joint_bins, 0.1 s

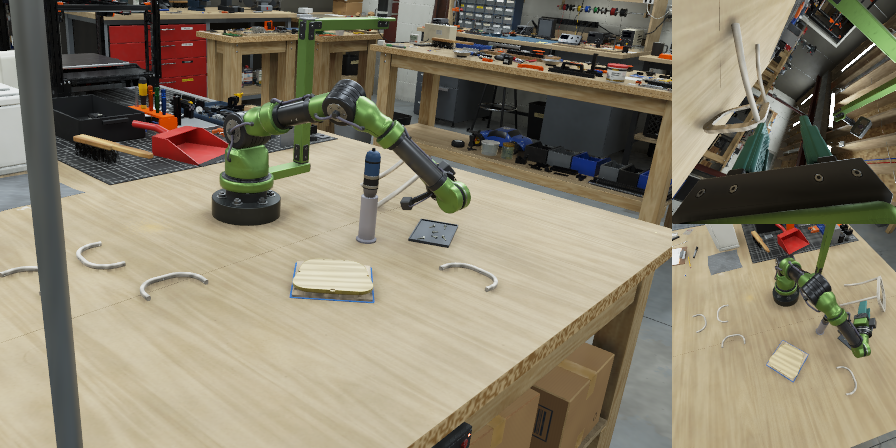R joints 0 64 32 78 2 123 -127, 306 297 145, -81 58 1, -39 -56 73, 44. Camera 1208 -1032 596, -62 70 -36, 73 68 6

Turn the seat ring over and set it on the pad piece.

120 136 125 121 133 123 128 119
